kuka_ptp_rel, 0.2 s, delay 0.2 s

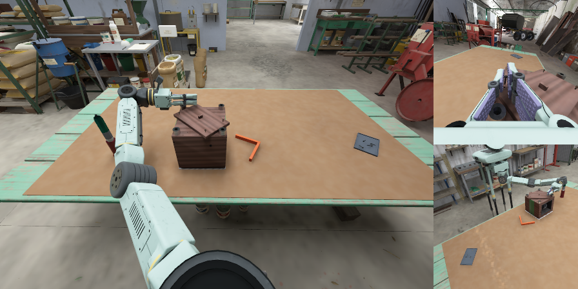R joints -44 76 44 42 50 97 67, 872 104 236, 16 -98 -11, -98 -17 12, 6. Torso joints 590. Base. Head 0 43. Camera 239 0 564, 73 0 -68, 0 -100 0

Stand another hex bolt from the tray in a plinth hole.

PTP_REL {A1 0.00, A2 -0.26, A3 0.08, A4 -0.04, A5 0.10, A6 0.01, A7 0.29}
GRIP(3.8)
